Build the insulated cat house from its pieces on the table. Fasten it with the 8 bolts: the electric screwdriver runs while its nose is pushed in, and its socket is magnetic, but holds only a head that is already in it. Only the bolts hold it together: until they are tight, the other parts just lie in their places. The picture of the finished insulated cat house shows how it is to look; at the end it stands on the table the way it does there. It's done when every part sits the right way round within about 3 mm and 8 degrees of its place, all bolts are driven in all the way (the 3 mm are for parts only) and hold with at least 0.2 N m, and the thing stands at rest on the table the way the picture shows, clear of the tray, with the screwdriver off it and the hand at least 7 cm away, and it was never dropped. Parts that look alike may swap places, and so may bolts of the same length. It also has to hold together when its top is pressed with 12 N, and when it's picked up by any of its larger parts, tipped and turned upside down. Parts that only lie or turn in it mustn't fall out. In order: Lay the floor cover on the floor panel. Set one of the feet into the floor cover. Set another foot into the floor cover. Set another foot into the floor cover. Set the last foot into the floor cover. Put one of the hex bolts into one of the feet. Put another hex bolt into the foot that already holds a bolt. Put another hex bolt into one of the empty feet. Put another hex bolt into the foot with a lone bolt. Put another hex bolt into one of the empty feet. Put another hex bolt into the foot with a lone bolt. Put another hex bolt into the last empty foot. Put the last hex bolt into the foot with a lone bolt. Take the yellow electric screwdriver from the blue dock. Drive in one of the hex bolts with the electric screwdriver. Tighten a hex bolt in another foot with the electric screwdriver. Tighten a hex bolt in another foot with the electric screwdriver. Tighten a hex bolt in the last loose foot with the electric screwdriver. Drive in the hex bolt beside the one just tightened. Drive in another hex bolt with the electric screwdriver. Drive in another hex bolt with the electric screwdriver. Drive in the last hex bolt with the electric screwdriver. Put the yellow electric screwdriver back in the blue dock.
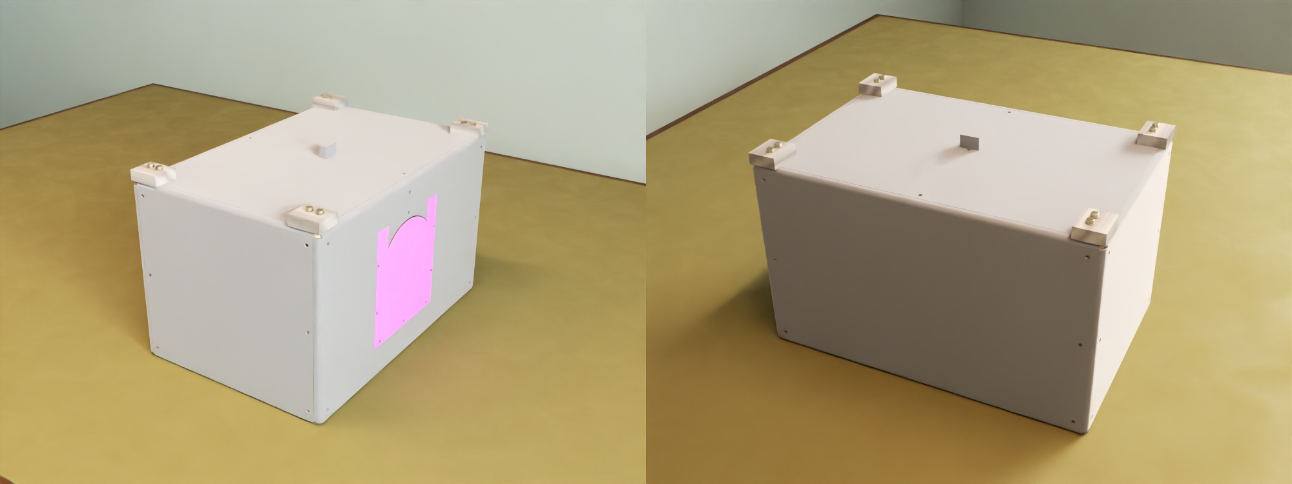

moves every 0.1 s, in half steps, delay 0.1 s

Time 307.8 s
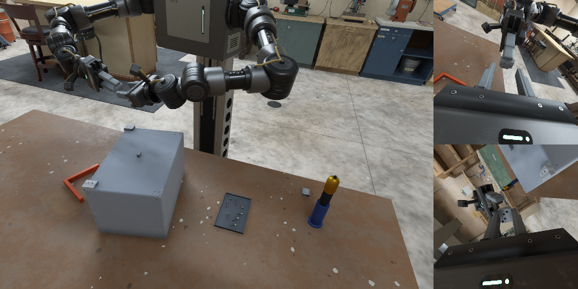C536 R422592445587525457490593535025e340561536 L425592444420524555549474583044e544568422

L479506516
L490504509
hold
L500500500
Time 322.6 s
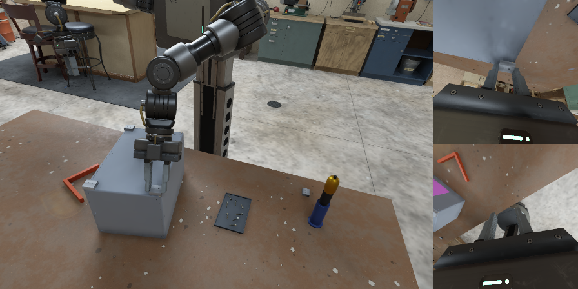C536 R358604500513597480427522564039e329525570 L466624361496586450600500492030e517534420

L500506500
L502506501
L500506500
L500508500
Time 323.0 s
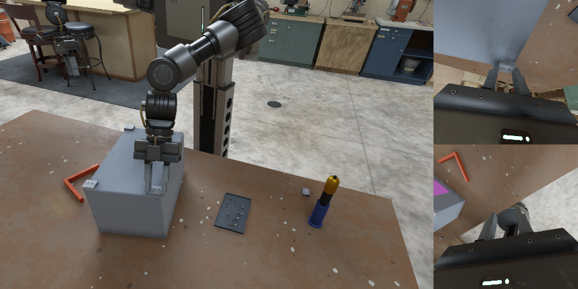C536 R357604500513597480427523564039e329525570 L466624361496586449600500492030e516534420

L501500498
hold
hold
hold
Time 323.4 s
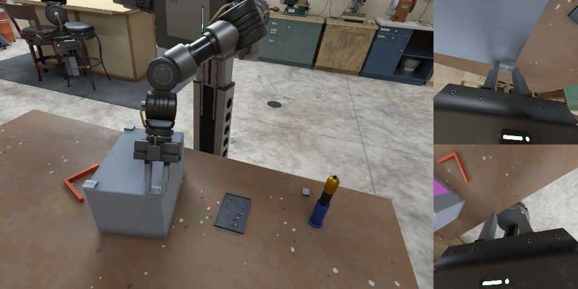C536 R357604500513597480427523564039e329525570 L466624361496586450600500492030e516534420

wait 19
L503502500
L503502500499500502500
L503504500
L503504503
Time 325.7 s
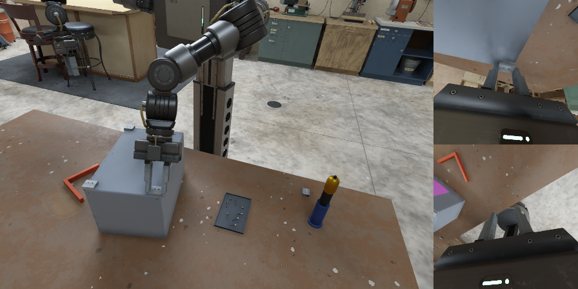C536 R357604500513597480427523564039e329525570 L466624361495586449600501492030e517534420

L502504501
hold
L499504502
L500504500
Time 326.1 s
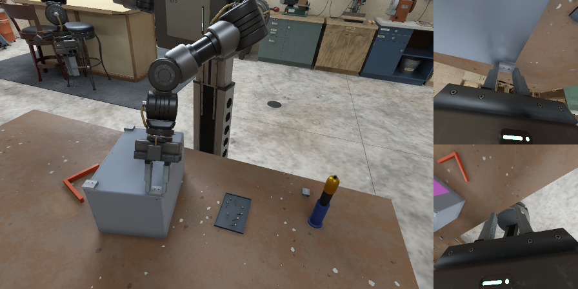C536 R357604500513597480427523564039e329525570 L466624361495586449600501492030e517534420

hold
L501504498
hold
hold
hold
hold
hold
hold
hold
hold
hold
hold
L500504500
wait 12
L500504500501500498515
L500504500501500498513
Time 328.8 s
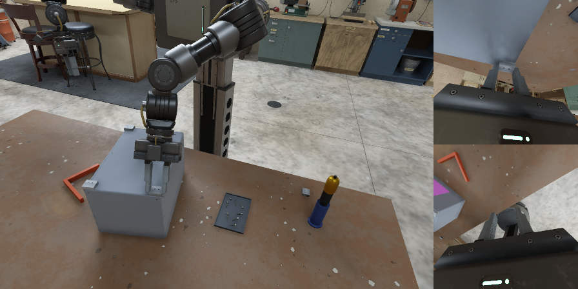C536 R358604500513597480427523564039e329525570 L466624361496586449600500492032e517534420

hold
L500500500
hold
hold
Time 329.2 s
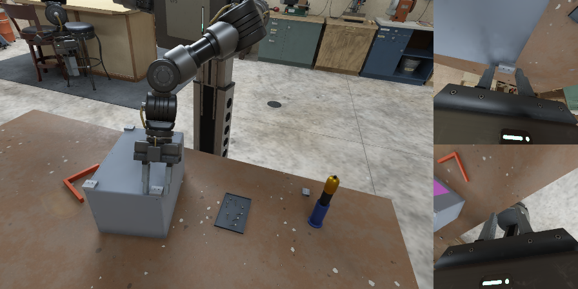C536 R357604500513597480427522564039e329525570 L466625361496586450600500492043e516535420

hold
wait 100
L502496501
L502492501
L500484500
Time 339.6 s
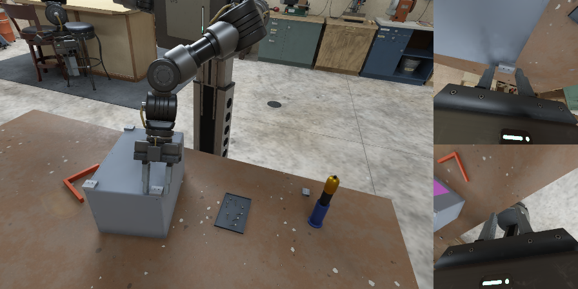C536 R357604500513597480427522564039e329525570 L466625361496586450600500492043e517534420

L500476503
L506472508500496503500
L516472516503492505500
L529476527505484509500
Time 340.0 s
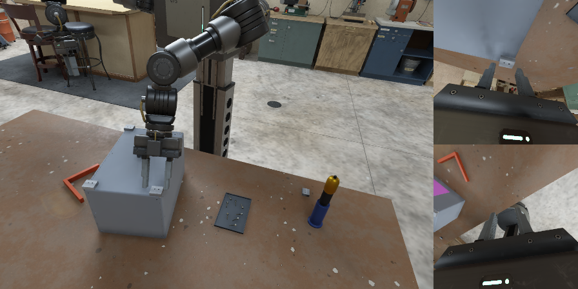C536 R357604500513597480427523564039e329525570 L467620362496586450600501494043e520530419

L544484541506474515504
L562492554509462520500
L576496566512452523500e586490496
L585498570514448524497
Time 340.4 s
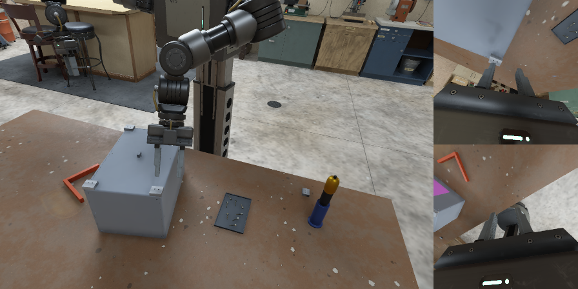C536 R357604500513597480427523564039e329525570 L477617371496588453598513515047e535528418

L585500573514446524500
L587504577514444524500
L585502576515444523500e585500514
L583502575515444523500
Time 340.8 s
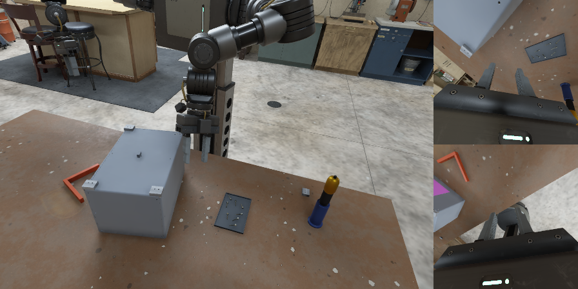C536 R357604500513597480427522564039e329525570 L494616387496591460581527552044e554528420

L583502575515442520500
L585502573513442519505
L587508567514442517503
L589518556514442517500
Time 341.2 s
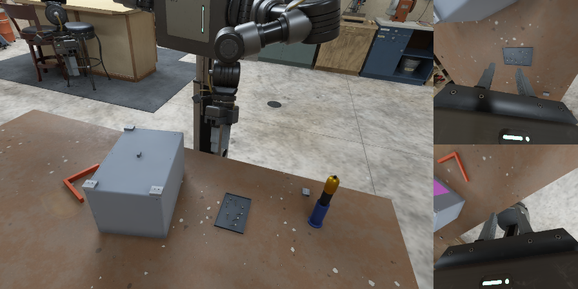C536 R357604500513597480427523564039e329525570 L511617402497594466549531581049e571530425

L591530544514442517500
L592544527514442514500
L592554514514440514500
L591562506513440513500
